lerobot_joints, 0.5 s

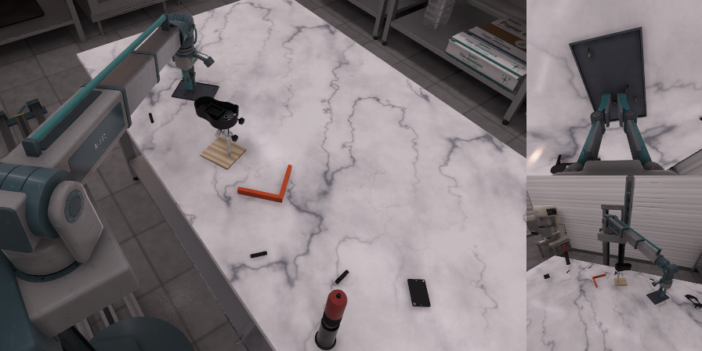R joints -47 79 191 191 0 -79 -76, 614 601 30, 0 0 -100, -84 -54 0, 11. Torso joints 691. Base. Camera 141 -568 972, 36 54 -76, 83 -56 0
{"j1.pos": -46.9, "j2.pos": 78.8, "j3.pos": 190.7, "j4.pos": 190.7, "j5.pos": -0.1, "j6.pos": -78.7, "j7.pos": -75.8, "grip.pos": 11, "t1.pos": 691.4, "forward.pos": 0.0, "left.pos": 0.0, "turn_left.pos": 0.0}

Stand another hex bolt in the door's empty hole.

{"j1.pos": -46.8, "j2.pos": 78.6, "j3.pos": 191.2, "j4.pos": 191.2, "j5.pos": -0.1, "j6.pos": -78.5, "j7.pos": -77.3, "grip.pos": 11, "t1.pos": 691.4, "forward.pos": 0.0, "left.pos": 0.2, "turn_left.pos": 0.0}
